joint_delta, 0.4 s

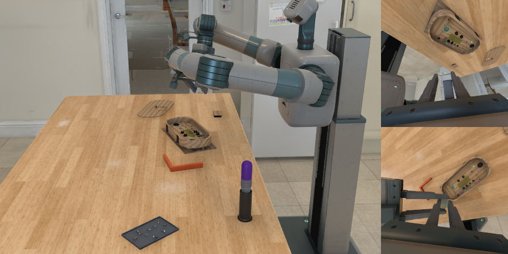R joints 106 38 -77 126 -75 85 121, 471 -80 1032, 14 27 -95, -47 -83 -31, 22. L joints 108 28 -100 106 -36 54 121, 469 -68 1013, -37 -64 -68, 87 -49 -2, 41. Torso joints 585. Base. Camera 562 1777 1562, -3 -93 -36, -100 3 -1

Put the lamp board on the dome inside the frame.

R495498497503492496503500 L500500500500500500500493 B500500500
